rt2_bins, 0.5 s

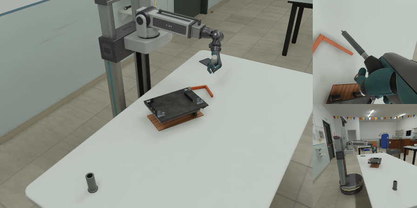R 577 -113 176, -36 -73 -58, 77 13 -63, 0, tips 36 66 101, 19 32 73, 6 28 74, -8 26 68, -20 27 68. Base. Camera 1290 -1649 1103, -49 66 -57, 82 56 -4

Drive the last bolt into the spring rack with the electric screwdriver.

0 132 37 148 107 101 119 255 128 128 128 128 128 128 127 129 128 128 129 129 128 128 128 128 128 128
